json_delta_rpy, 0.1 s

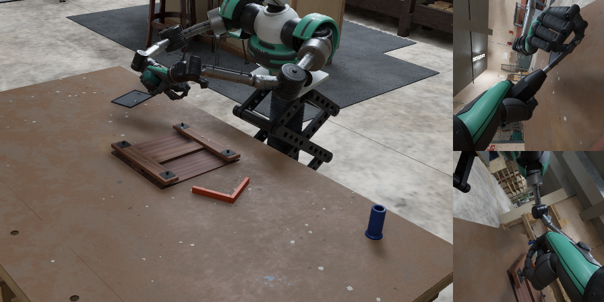R 544 -7 848, 14 67 -73, -57 65 50, 0, tips 18 40 106, 19 53 107, 7 45 64, -10 42 57, -22 41 52. L 706 1 908, 57 -33 -75, 22 94 -25, 0, tips 37 -65 102, 20 -35 72, 6 -34 72, -9 -29 69, -21 -28 68. Base. Camera 1787 1589 1714, -60 -65 -47, -75 66 5

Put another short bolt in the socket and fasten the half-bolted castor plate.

{"right": {"position": {"x": -0.3, "y": 0.5, "z": 0.6}, "rotation": {"roll": 1.9, "pitch": 0.5, "yaw": 1.7}}}
